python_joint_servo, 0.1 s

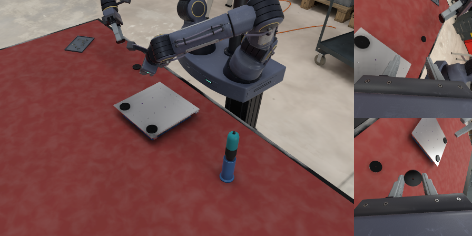R joints 9 17 -21 105 35 68 -9, 420 -251 164, 15 71 -69, 57 51 65, 40. L joints 16 37 35 90 8 61 -38, 468 19 195, -15 -72 -68, -71 -40 58, 58. Torso joints 429. Base. Camera 1029 912 872, -46 -58 -67, -79 62 0
right.servo_j([0.153, 0.298, -0.373, 1.833, 0.616, 1.192, -0.152])
right.gripper.move(0.040)
left.servo_j([0.274, 0.654, 0.618, 1.574, 0.139, 1.056, -0.665])
left.gripper.move(0.058)
torso.move(0.429)
base.move(0.000, 0.000, 0.000)

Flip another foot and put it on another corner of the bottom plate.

right.servo_j([0.150, 0.322, -0.309, 1.821, 0.775, 1.239, -0.149])
right.gripper.move(0.030)
left.servo_j([0.315, 0.728, 0.690, 1.524, 0.238, 1.065, -0.733])
